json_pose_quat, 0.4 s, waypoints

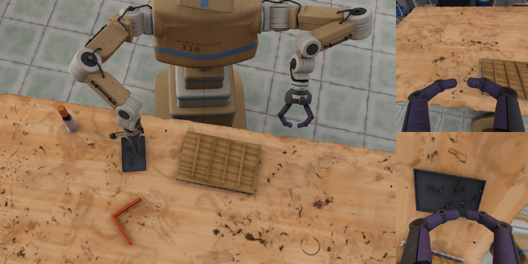R 420 -294 37, 0 0 -100, -99 -16 0, 8, tips 0 -13 130, 0 12 131. L 458 297 233, 74 -6 -67, -9 -100 0, 17, tips 0 17 130, 0 -16 130. Base. Camera 1052 -116 1742, -37 4 -93, 5 100 2
{"right": {"position": [0.420, -0.294, 0.037], "rotation": [0.002, -0.761, 0.649, 0.001], "gripper": 0.008, "thumb": [0.000, -0.013, 0.130], "index": [0.000, 0.012, 0.131]}, "left": {"position": [0.458, 0.297, 0.233], "rotation": [0.017, 0.912, -0.041, 0.407], "gripper": 0.017, "thumb": [0.000, 0.017, 0.130], "index": [0.000, -0.016, 0.130]}, "base": [0.000, 0.000, 0.000]}

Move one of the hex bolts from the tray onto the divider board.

{"right": {"position": [0.418, -0.292, 0.001], "rotation": [0.004, -0.778, 0.629, 0.003], "index": [0.000, 0.013, 0.130]}, "left": {"rotation": [0.016, 0.912, -0.041, 0.407]}}
